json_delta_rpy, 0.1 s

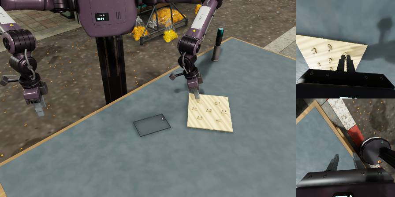R 504 -331 156, 0 0 -100, -100 0 0, 44. L 453 364 47, 13 29 -95, -94 34 -2, 6. Base. Camera 1271 -79 772, -75 18 -64, 24 97 -1

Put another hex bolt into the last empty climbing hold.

{"left": {"position": {"x": 0.9, "y": -0.2, "z": -3.0}, "grip": 0.00}}
